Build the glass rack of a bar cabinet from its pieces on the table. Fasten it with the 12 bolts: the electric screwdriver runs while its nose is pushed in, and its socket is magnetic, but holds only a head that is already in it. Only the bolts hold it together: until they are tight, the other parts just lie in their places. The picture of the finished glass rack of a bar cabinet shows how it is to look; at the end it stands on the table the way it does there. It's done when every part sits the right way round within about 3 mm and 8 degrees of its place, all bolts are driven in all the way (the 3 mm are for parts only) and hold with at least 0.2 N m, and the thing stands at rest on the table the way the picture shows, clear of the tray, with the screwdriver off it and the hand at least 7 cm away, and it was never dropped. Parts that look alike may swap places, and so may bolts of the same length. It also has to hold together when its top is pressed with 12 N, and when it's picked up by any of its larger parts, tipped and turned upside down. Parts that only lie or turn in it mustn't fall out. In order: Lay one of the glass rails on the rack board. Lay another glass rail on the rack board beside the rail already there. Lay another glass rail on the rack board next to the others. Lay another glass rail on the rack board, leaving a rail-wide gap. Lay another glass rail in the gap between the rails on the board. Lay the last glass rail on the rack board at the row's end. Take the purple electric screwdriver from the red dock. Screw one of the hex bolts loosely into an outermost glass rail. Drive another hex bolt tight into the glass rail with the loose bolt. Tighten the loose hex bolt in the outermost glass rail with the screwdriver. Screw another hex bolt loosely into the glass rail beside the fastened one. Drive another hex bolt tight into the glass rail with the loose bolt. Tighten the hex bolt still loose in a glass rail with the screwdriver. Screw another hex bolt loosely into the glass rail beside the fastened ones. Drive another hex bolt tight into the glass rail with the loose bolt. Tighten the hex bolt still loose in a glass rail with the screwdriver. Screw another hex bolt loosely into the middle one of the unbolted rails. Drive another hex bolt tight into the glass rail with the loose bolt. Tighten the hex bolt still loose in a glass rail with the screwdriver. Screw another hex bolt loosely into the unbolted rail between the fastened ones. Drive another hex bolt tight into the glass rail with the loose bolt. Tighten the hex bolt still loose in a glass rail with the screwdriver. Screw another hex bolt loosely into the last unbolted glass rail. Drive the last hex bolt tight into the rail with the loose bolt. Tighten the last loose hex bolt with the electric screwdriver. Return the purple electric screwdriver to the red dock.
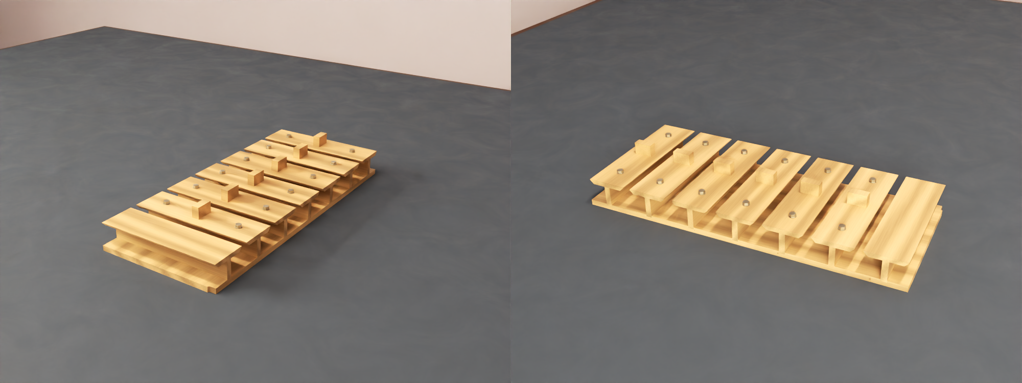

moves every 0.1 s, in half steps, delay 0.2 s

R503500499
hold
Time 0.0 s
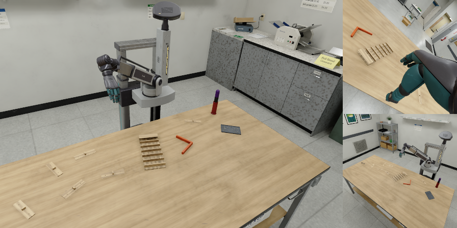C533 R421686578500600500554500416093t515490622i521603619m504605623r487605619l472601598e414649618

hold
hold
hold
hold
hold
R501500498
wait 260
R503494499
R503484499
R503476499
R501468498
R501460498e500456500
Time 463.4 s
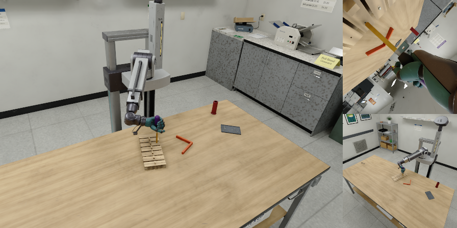C533 R504722544583510445553520582000t536565601i519531574m505529574r492526568l480527567e450699572

R500502500502502501500
hold
hold
Rt498503499
hold
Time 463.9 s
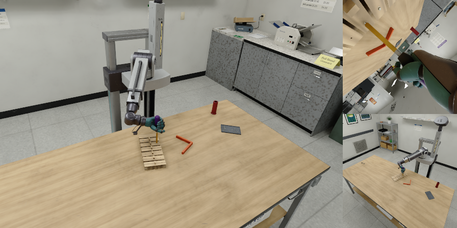C533 R504722544582510444553520582000t536565601i519531574m505529574r492526569l480527567e450699573

Ri501500495l503501486
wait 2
Rr501500494
hold
Rl502501486
Rr500500494
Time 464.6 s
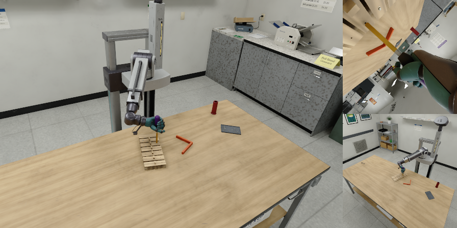C533 R504722544582510444553521582000t536565602i519532574m505529574r492526568l480528567e450699572

Rt498503498
hold
hold
Ri501499495
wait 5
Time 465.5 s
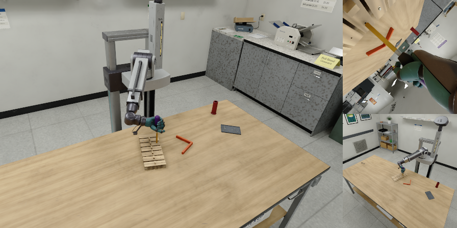C533 R504722544582510444553521582000t536566601i519532574m505529574r492526568l480527567e450699572

Rt498502499
hold
hold
Rr499500494
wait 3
Ri500499495
Rr500500494
hold
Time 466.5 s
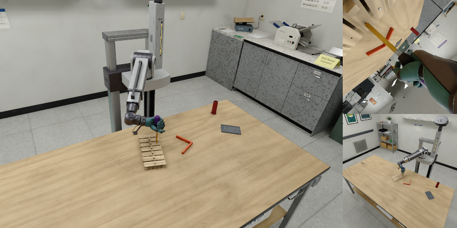C533 R504722544582510444553521582000t536565601i519532574m505529574r491526568l480527567e450699572

hold
Rr501500494
hold
Ri501499495
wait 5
Ri502498495
hold
Rl503501487
Ri501499495
R501502498r500501495
R501504498
hold
R501506498
R501506498l502501487
R501506498
Rr500500494
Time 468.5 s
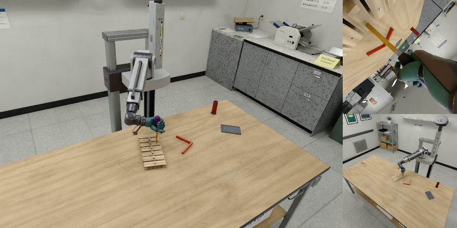C533 R504722544582511444553520582000t536565602i519531574m505529574r492526569l480528568e450699572

hold
R500504500i501500495
hold
R501506498
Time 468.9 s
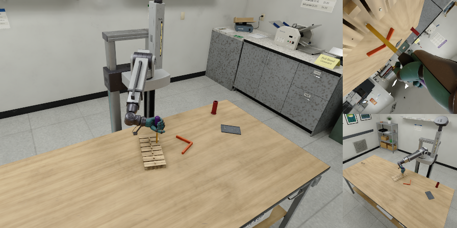C533 R504723544582511444553520582000t536565602i519531574m505529574r492526568l480527567e450699572

hold
hold
hold
hold
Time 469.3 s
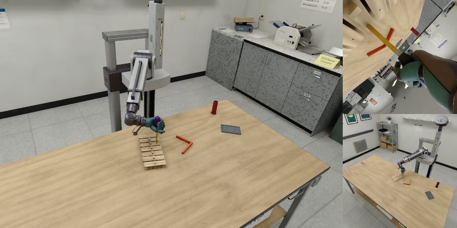C533 R504723544582511444553520582000t536565602i519532574m505529574r492526568l480527567e450699572

hold
hold
Rt498503498
hold
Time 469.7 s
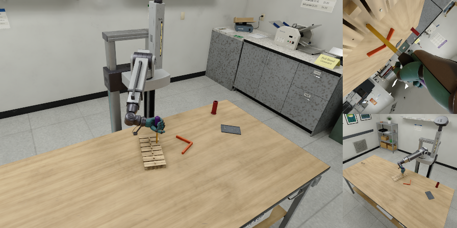C533 R504723544582511444553520582000t536565602i519532574m505529574r492526568l480527567e450699572

hold
R500504500
hold
hold
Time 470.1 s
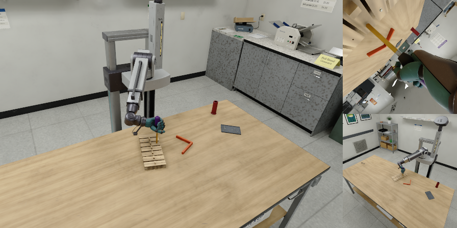C533 R504723544582511444553520582000t536565601i519532574m505529574r492526568l480527567e450700572

R501504498
hold
R501500498
R501498498t498502499
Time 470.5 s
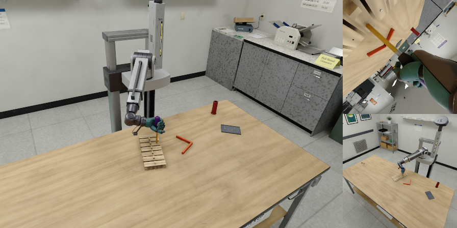C533 R504723544582511444553521582000t536565601i519532574m505529574r492526568l480527568e450700572

R500498500
hold
Rl503501487
hold
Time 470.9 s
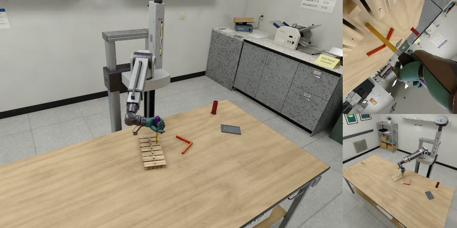C533 R504723544582511444553521582000t536565601i519532574m505529574r492526568l480527568e450699572

hold
R501500498t499502500
hold
hold
Ri500499495
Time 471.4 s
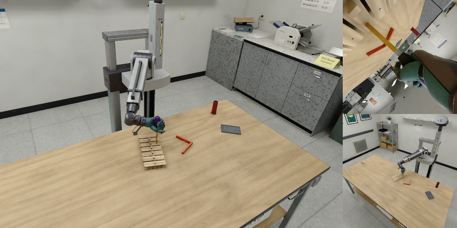C533 R504722544582510444553520582000t536565602i519532574m505529574r492526568l480528568e450699572

hold
hold
Rt498503498l502501487
hold
Ri501499495
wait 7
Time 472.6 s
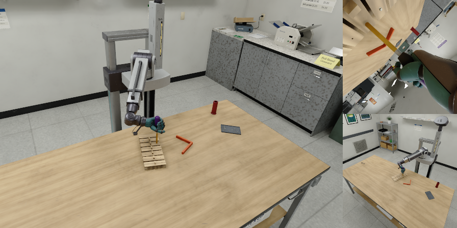C533 R504722544582510444553520582000t536565602i519532573m505529574r492526568l480528568e450699572

hold
hold
hold
hold
hold
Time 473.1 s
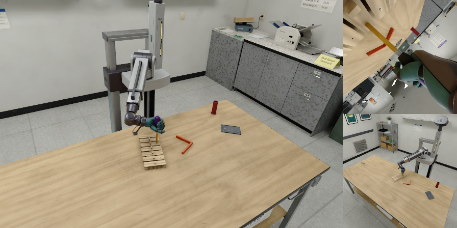C533 R504722544582510444553520582000t536565602i519532573m505529574r492526568l480528568e450699572

hold
Ri502499495
hold
hold
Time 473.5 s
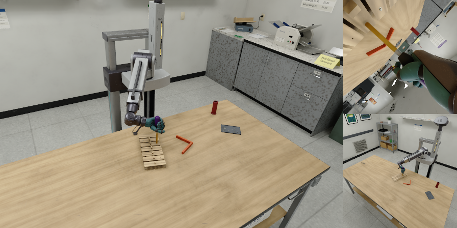C533 R504722544582510444553520582000t536565602i519532573m505529574r492526568l480528568e450699572

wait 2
Rr499500494
hold
Ri501499495
hold
R506502500500500504500
R514504504499500513500
R522506505496500520500r500501494
R529508508494502526500
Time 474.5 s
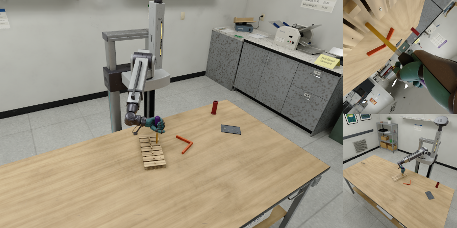C533 R505723544582512444553522582000t536565602i519531573m505529574r491526568l480528568e452698573

R531512509492502529500i500498495
R534514507491502531500
R532516507491504531500r501500494
R527516507492506529500i501499495
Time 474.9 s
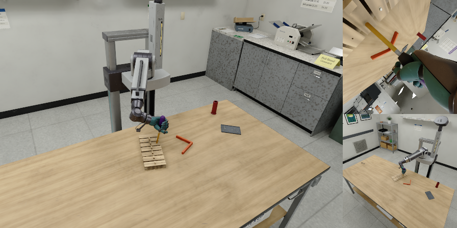C533 R511725545578524443547537580000t536565602i519531574m505529574r491526568l480528568e461691577

R522514505493506523500
R514510504496504516500
R507504503498502510500
R504498502r500500494
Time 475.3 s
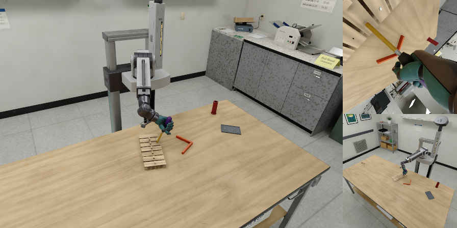C533 R517729547570535438541551575000t536565602i519531573m505529574r492526568l480528568e469688581

R503490499
R501482498
R500484500
hold
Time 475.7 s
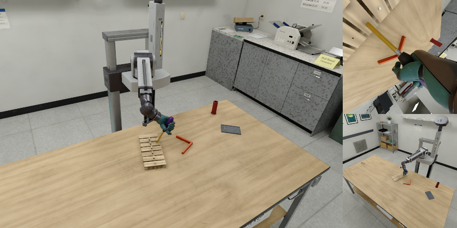C533 R517728547569536437540553575000t536565602i519531573m505529574r492526568l480528568e470686582

hold
Rr499500494
R501500498499500502500l502501486
hold
hold
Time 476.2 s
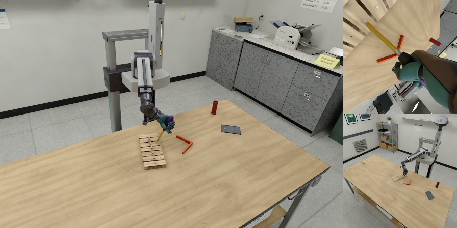C533 R517727547569536437541553575000t536565602i519531573m505529574r492526568l480528568e470685582

Ri501500495
hold
hold
hold
hold
Rr500500494
hold
Rt498502499
hold
hold
Ri501499496
hold
hold
Rr501500494
hold
hold
hold
Ri501498495
hold
Rr499500493
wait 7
Ri501499495
hold
Rt498501499
hold
Rr500501494
hold
hold
Rt498502500
hold
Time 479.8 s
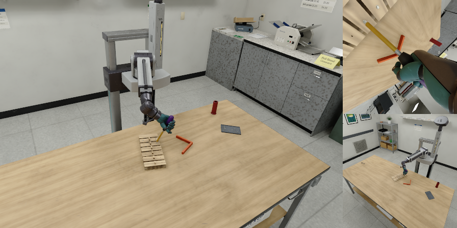C533 R518727547569536437540553574000t536565602i519531574m505529574r492526568l480528568e471685582

hold
hold
hold
Rr500500494
hold
Rt498503498
Ri501500495
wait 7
Ri501499496
hold
hold
hold
Rt499502500
hold
hold
Rt498502499
hold
hold
hold
Ri501498495
hold
hold
hold
Rt498502498
R500496500
R502476501502500501500
R510454502503498499500
R532444511503494497500
R556446521504488495500
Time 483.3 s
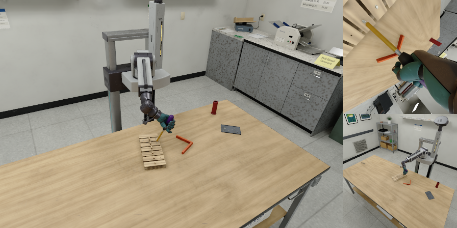C533 R518723547569536437540553575000t536565601i519531574m505529574r492526568l480528568e471681583

R576466531504484495500
R585488535503482493500i501499496
R589500537506480492500
R591502538506480492500
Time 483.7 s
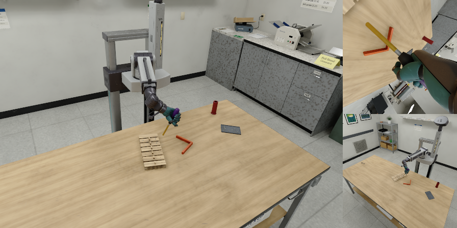C533 R532714553576535445535550579000t536565601i519531574m505529574r492526568l480528568e482676584

R591502538506480492500l502500485
R591502536506480492500
R591500536508480492500t499502500
R592500538508480492500
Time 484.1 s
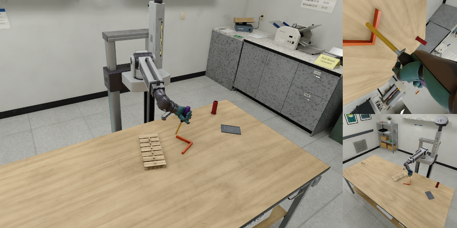C533 R552714562585532458526545586000t536565601i519531574m505529574r492526568l480527567e497679583

R592500538506480492500
R591500536505480493500i501500495
R591500536507480494500
R591500536508482492500
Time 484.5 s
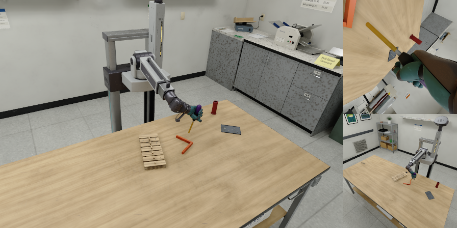C533 R573714572592529472515540590000t536565602i519531574m505529574r492526568l480527567e514681582

R591502536508482492500
R591502538507482494500l503501486
R591500538507482494500
R591500536507484494500t498502498i501499496
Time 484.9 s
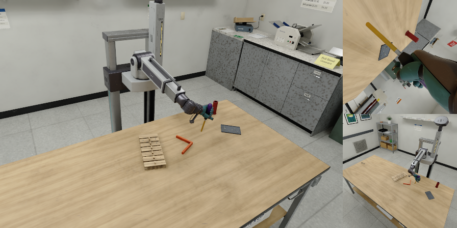C533 R594714581596525486504535594000t536565602i519532573m505529574r492526568l480527567e533684582

R591500536507484494500r500499494
R591500536507484494500l502501486
R591500536508484492500
R591502538509486493500
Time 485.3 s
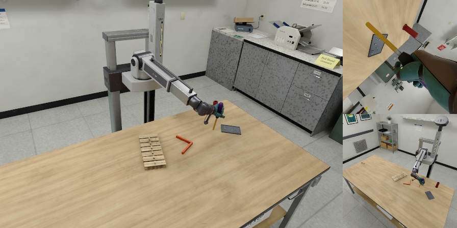C533 R614714590598521500494530595000t536566601i519532573m505529574r492526568l481527567e553687582

R591500538509486495500
R591500538507486494500r499500494
R589504537507486494500t498501500
R585510535507488494500
